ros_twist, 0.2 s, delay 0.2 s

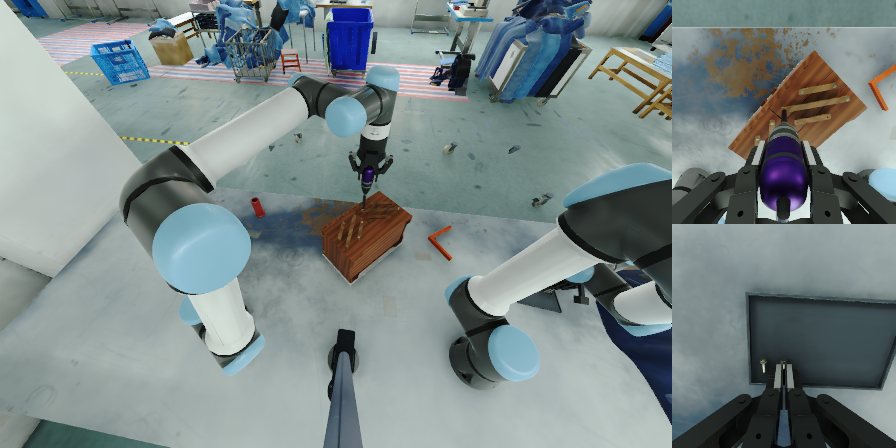R 349 -746 28, 0 0 -100, 5 100 0, 2. L 484 -9 372, -1 1 -100, 0 -100 -1, 35. Camera -87 11 856, 60 9 -80, 15 -99 0

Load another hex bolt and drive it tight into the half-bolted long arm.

right_twist: {linear: {x: -0.001, y: 0.003, z: 0.034}, angular: {x: 0.00, y: 0.00, z: 0.00}}
right_gripper: {position: 0.001}
left_twist: {linear: {x: 0.000, y: 0.000, z: 0.000}, angular: {x: 0.00, y: 0.00, z: 0.00}}
left_gripper: {position: 0.026}
